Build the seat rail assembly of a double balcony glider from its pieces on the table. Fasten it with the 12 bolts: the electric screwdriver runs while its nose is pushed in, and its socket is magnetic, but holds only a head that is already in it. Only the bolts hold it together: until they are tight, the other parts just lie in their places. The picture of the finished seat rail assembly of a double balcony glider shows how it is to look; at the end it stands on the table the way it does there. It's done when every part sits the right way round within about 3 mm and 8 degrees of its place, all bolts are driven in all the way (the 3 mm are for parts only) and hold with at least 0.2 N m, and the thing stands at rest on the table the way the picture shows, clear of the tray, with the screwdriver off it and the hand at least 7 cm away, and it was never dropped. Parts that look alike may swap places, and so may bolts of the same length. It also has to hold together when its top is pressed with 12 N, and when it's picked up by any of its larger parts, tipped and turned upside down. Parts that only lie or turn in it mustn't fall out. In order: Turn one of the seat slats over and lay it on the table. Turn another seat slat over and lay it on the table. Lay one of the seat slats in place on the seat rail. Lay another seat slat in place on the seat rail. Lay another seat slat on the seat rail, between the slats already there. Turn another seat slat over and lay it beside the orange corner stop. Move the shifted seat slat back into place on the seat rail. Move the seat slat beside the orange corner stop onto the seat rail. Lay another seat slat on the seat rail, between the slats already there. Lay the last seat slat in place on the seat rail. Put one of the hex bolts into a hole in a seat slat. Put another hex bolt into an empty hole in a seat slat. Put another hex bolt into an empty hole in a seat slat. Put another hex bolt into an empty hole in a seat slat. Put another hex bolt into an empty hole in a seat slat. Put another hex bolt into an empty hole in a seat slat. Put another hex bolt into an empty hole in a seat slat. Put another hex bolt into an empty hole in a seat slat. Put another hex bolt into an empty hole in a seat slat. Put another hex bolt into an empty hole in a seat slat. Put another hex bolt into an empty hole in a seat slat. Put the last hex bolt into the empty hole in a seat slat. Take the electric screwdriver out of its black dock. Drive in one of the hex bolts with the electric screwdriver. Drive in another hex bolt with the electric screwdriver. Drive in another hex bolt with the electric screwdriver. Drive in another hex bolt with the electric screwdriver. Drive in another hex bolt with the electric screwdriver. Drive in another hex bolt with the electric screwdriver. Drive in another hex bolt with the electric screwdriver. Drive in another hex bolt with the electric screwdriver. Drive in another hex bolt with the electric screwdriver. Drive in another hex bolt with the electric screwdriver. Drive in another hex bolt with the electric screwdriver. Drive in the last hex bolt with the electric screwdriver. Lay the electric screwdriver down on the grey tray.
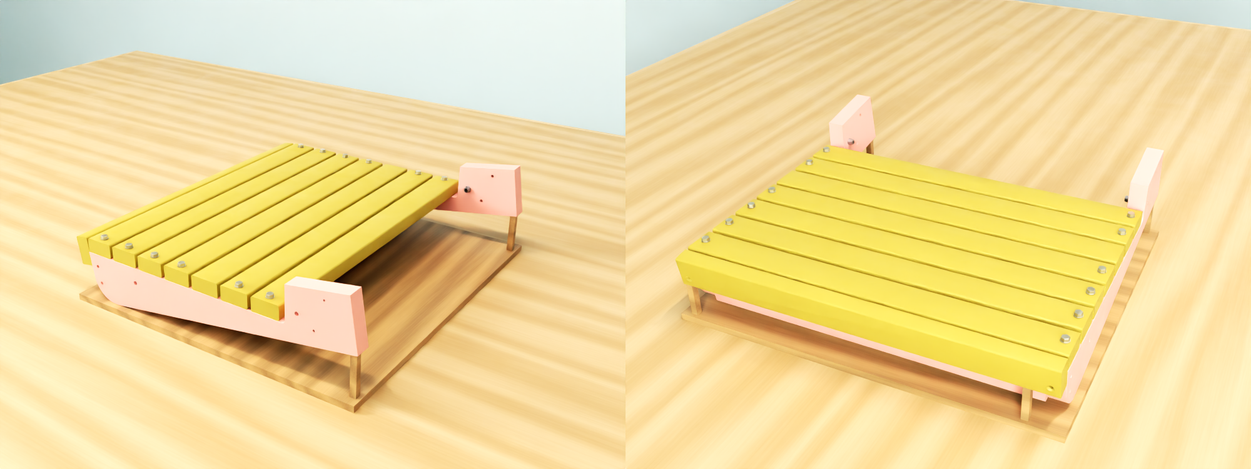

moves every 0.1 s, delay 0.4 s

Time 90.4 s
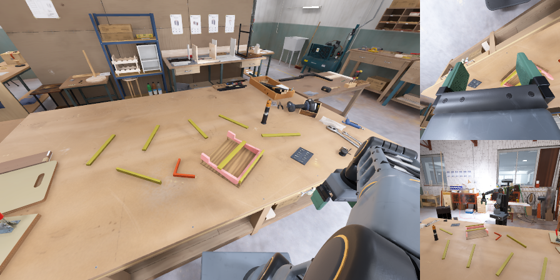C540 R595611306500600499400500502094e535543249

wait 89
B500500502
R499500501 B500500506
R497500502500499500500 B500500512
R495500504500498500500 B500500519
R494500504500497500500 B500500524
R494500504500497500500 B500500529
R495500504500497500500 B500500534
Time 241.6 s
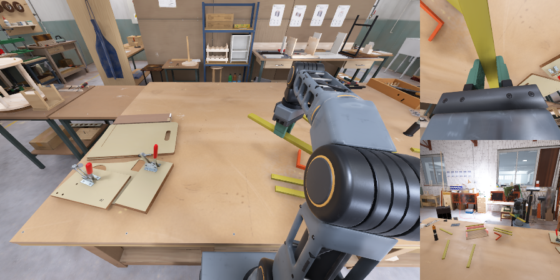C540 R569586359499600500418499443026e549543277

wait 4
B499500500
B491500500
B476500500
B461500499
B452500499
R501499499 B451500499
B455500499
B465500499
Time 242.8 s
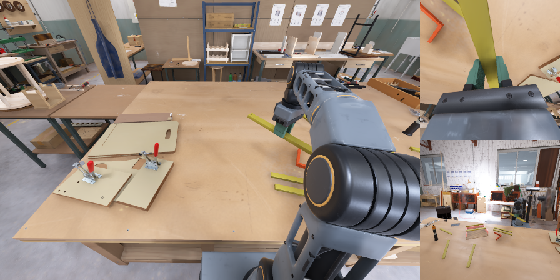C540 R569586359499600500418499443026e549543274

B481500499
R500501502 B494500498
R501501502 B500500494
R504500499500501500500 B501500488
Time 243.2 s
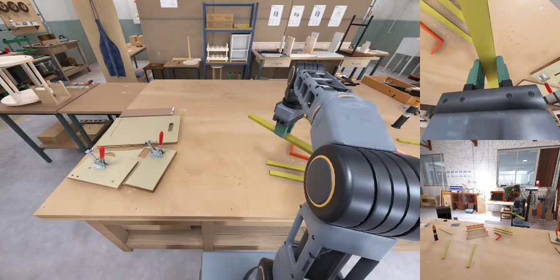C540 R569586359499600500418499443026e549543275

R509499498500502500500 B500500480
R512500498500503500500 B500500473
R513499497500503500500 B500500467
R511500497500503500500 B500500461
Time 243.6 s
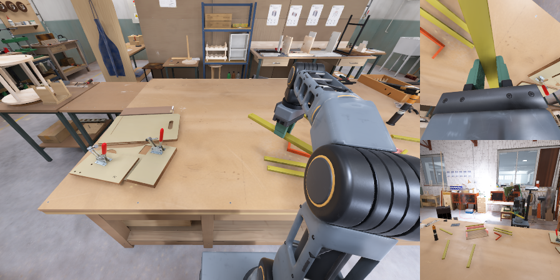C540 R569586359499600500418499443026e550543277

R511500497500503500500 B500500455
R511499497500503500500 B500500449
R510499497500503500500 B500500445
R510499497 B500500440
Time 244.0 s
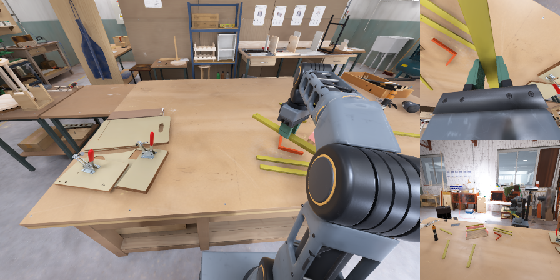C540 R574586358499600500416499446026e550543277

R509500497500502499500 B500500435
R509500498500502499500 B500500430
R509499497500502500500 B500500426
R507499497500502500500 B500500424
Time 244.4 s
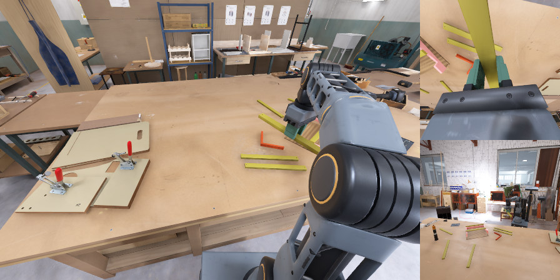C540 R579586357499600500413499450026e552543276

R506500498500502500500 B500500421
R505500498 B500500419
R505500499500501500500 B500500417
R504499499500501500500 B500500415
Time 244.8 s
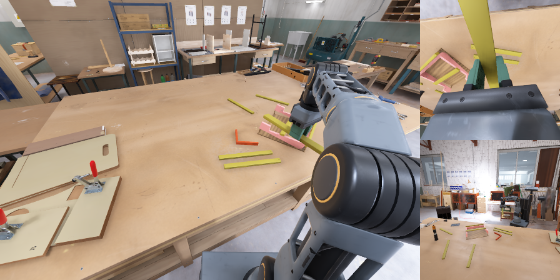C540 R583586356499600500412499453026e553543276

R503499499500501500500 B500500415
R502500499 B500500414
R501500499 B500500415
B500500416
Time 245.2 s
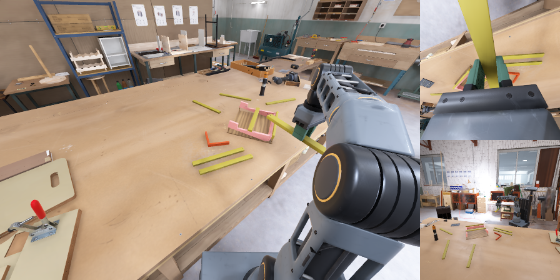C540 R585586355499600500411499455026e554544276

R499499500 B500500417
R498499501 B500500420
R497499501500499500500 B499500423
R496500501 B499500425
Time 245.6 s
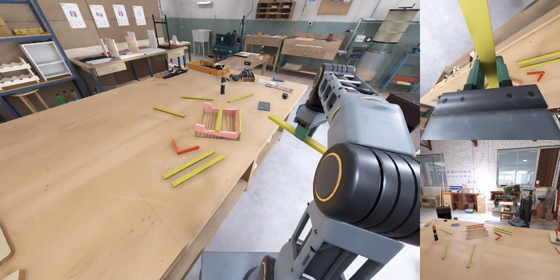C540 R586586355499600500411499455026e554544276

R495500501500499500500 B500500428
R494500502500499500500 B500500432
R493499502500498500500 B500500437
R493499502501498500500 B500500442
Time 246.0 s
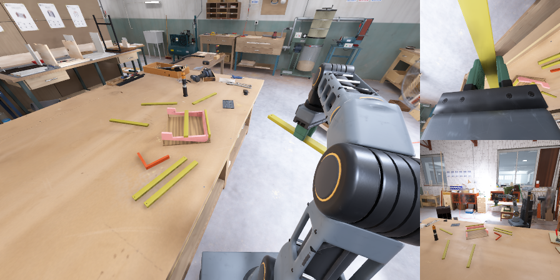C540 R585586355499600500411499455026e553544276

R492500503500498500500 B500500447
R491500503500498500500 B500500453
R491499503500498500500 B500500458
R490499503500497500500 B500500464
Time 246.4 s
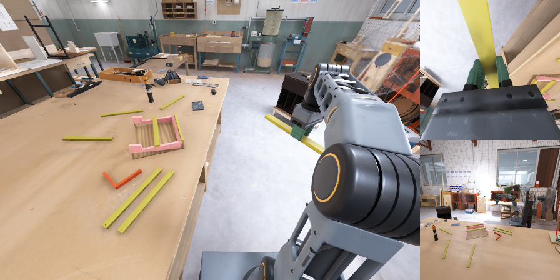C540 R582586356499600500412499453026e552543276

R490500503500497500500 B500500470
R489500503500497500500 B500500477
R488499503500497500500 B500500484
R488499502500497500500 B500500490
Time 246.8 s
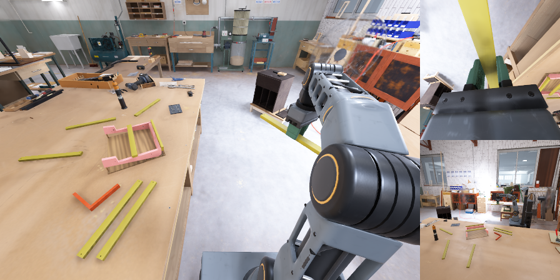C540 R579586357499600500413499450026e551543276

R488500502500497500500
R489500502 B504500499
R491500502500498500500 B512500501
R495500503 B521500501
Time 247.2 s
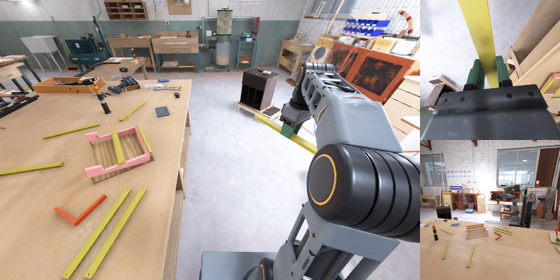C540 R574586358499600500416499446026e550543277

B528500501
B536500500
B543500500
B549500500
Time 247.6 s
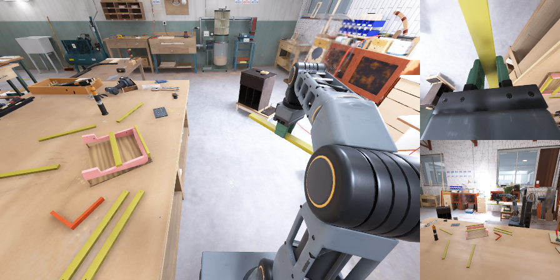C540 R569586359499600500418500443026e549543277

B554500499
B559500499
R501500500 B564500499
B567500499
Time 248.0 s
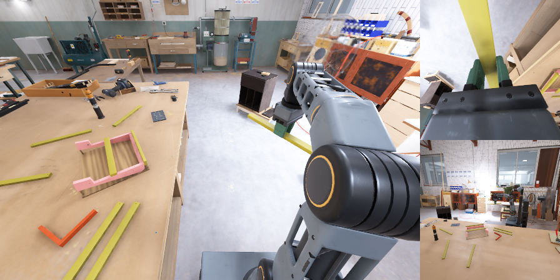C540 R569586359499600500418499443026e549543280

B570500499
B571500499
B571500499
B571500499
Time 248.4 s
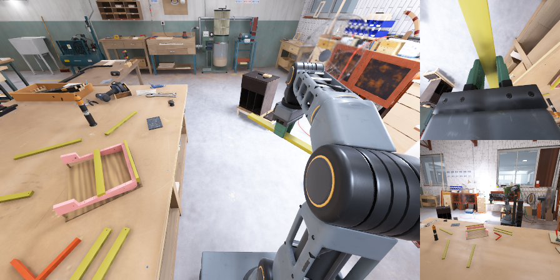C540 R569586359499600500418499443026e549543277

B570500499
B567500498
B563500498
B559500499
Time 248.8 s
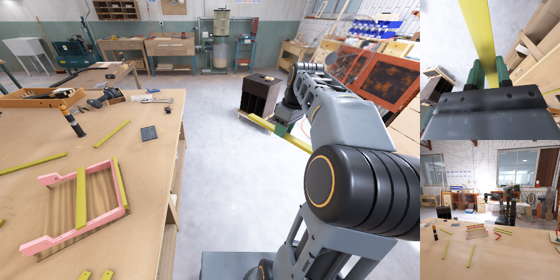C540 R569586359499600500418499443026e549543281

B554500499
B547500499
B541500500
R499499500 B534500500
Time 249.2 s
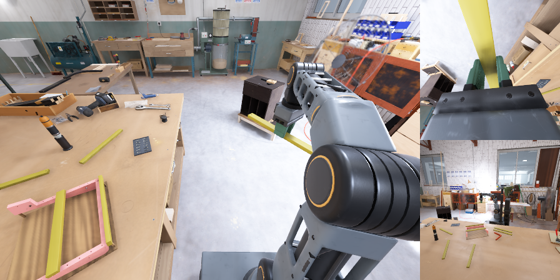C540 R569586359499600500418499443026e549543280

B527500500
B519500500
B511500500
B504500501
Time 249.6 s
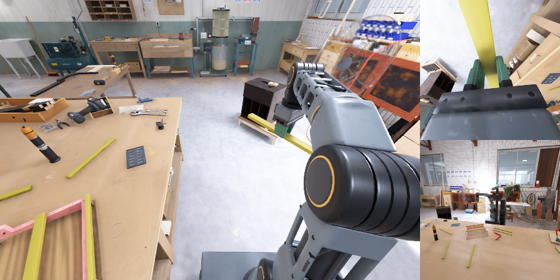C540 R569586359499600500418499443026e549543278

R499499499 B500500505
R496499500500499500500 B499500511
R491500502500497500500 B499500519
R488500502500497500500 B500500526
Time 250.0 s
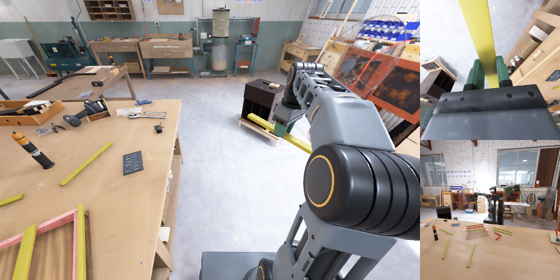C540 R569586359499600500418499443026e549543277

R487500501500497500500 B500500533
R488499502500497500500 B500500539
R489499502500497501500 B500500544
R489500502500497501500 B500500550
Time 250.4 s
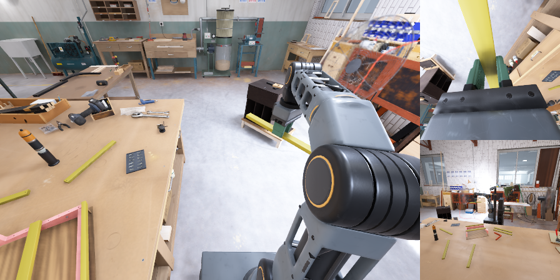C540 R566586360499600500419499441026e548543277

R489500501500497500500 B500500556
R489499500 B500500561
R490499501500498500500 B500500565
R491500501500498500500 B500500569
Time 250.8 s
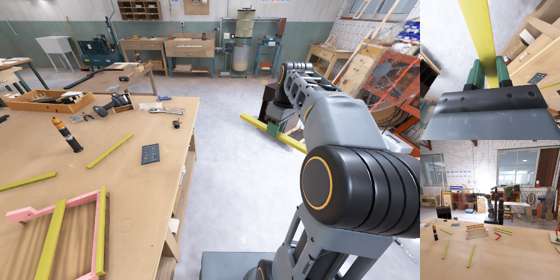C540 R561586361499600500422499437026e547543277

R492500501500498500500 B500500572
R493499500500498500500 B500500576
R493499500500498500500 B500500580
R493500500 B500500582
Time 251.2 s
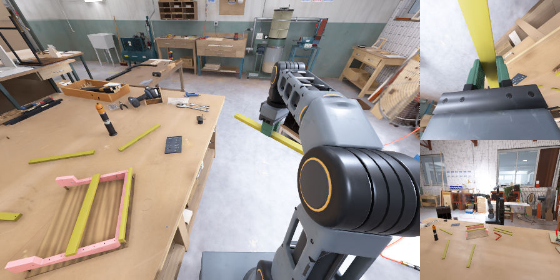C540 R556586361499600500424499435026e546543277

R495500501500499500500 B500500584
R496499500 B500500585
R497499500500499500500 B500500586
B500500585
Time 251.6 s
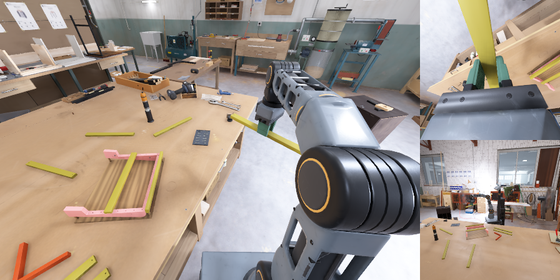C540 R553586361499600500426499433026e546543277

R500500500 B500500585
B500500584
R501500500 B500500582
R503500500 B500500580
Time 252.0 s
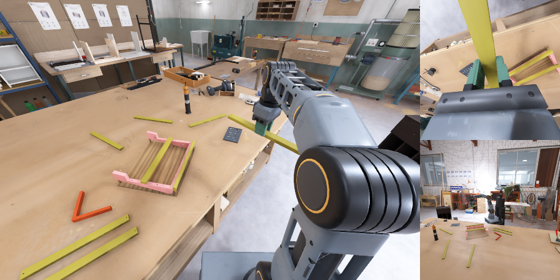C540 R551586362499600500427499432026e545543277

R504500500 B500500578
R504499499500501500500 B500500574
R505499499500502500500 B500500570
R507499500501502500500 B500500565
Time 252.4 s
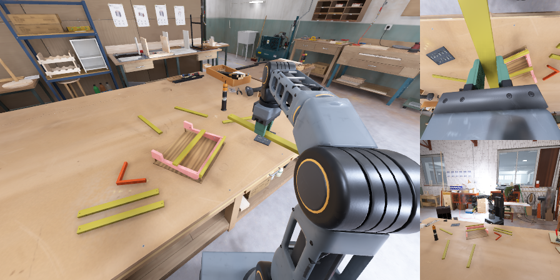C540 R552586362499600500427499432026e545543277

R508500500500502500500 B500500561
R508500499500502500500 B500500556
R509500499500502500500 B500500551
R510499499500502500500 B500500544
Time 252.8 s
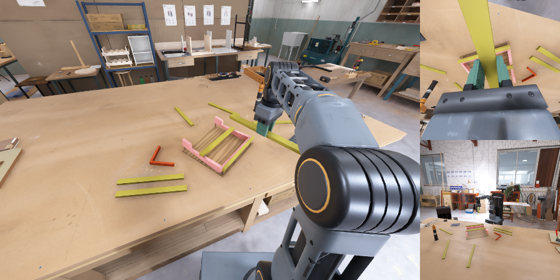C540 R554586361499600500426499433026e546543277

R511499499500503500500 B500500538
R511500499500503500500 B500500532
R511500498500502500500 B500500526
R511500498500503500500 B500500519
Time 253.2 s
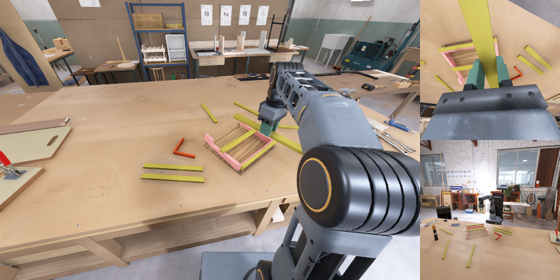C540 R557586361499600500424499435026e547543277

R512499498500503500500 B500500512
R513499498500503500500 B500500506
R512500498500503500500
R510500499500502500500
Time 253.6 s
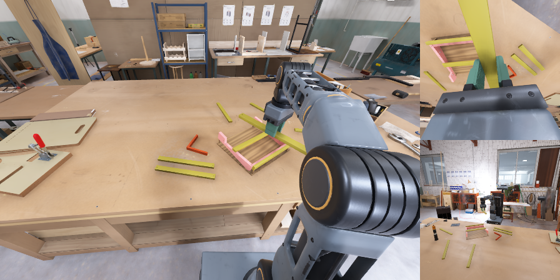C540 R562586360499600500421499438026e548543277

R506499499500501500500
R503499499500501500500
R501499499
R501500500
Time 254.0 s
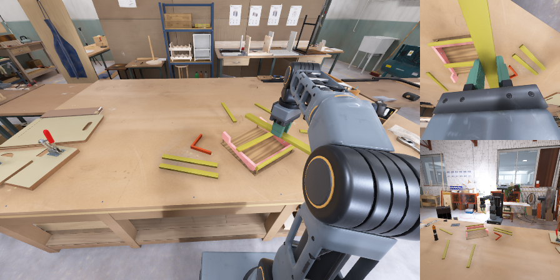C540 R567586360499600500419499442026e549543277

hold
hold
hold
hold
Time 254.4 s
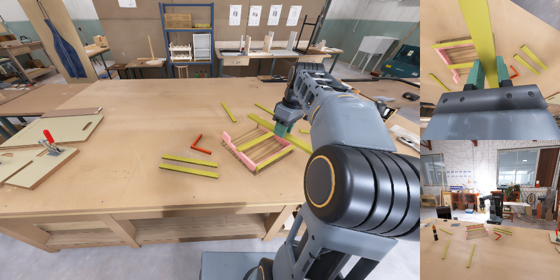C540 R569586359499600500418499443026e549543277

hold
B508500502
R499500500 B521500504
R497501503500499500500 B536500507
R495500502 B547500510
R495500502499499500500 B554501512
